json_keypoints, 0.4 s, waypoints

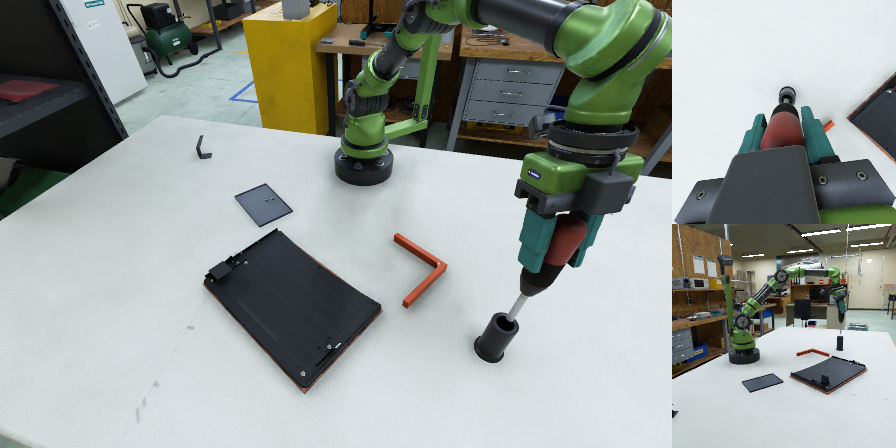R 573 -104 245, 23 -8 -97, -35 -94 0, 41. Camera 678 -441 542, -65 33 -69, 47 88 -2
{"arm": {"points": [544.8, -93.9, 361.6, 583.1, -75.3, 245.3, 562.0, -132.2, 245.1]}}

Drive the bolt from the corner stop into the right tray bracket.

{"arm": {"points": [519.1, -89.9, 368.0, 553.4, -72.8, 251.5, 540.2, -121.8, 251.4]}}
